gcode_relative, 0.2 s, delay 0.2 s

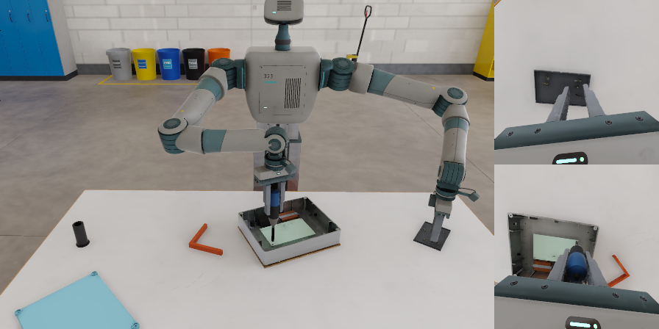R 544 -44 177, 0 0 -100, 40 -92 0, 37. L 497 554 36, 0 0 -100, 91 -41 0, 34. Base. Camera 1604 -110 896, -89 -2 -46, -2 100 -1

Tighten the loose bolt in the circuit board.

T1 G91 G1 X-3.2 Y0.7 Z4.4 A0.0 B0.0 C0.0 S0.0
